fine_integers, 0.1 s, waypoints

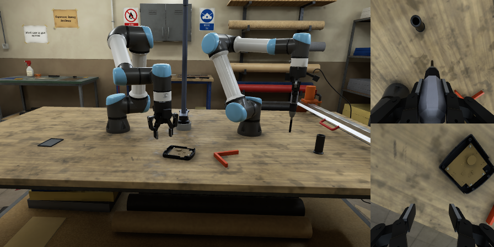R 543 -66 908, -1 1 -100, -50 87 1, 60. L 356 557 1043, 1 0 -100, 92 -40 1, 31. Camera 1589 66 1260, -96 -3 -28, -4 100 1
54251,-6589,90795,8043,-30275,-186,6023,35594,55719,104258,26234,17201,203,3138

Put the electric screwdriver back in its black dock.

54201,-6576,90803,8044,-30263,-153,6022,33758,60642,104835,25061,19086,155,2179
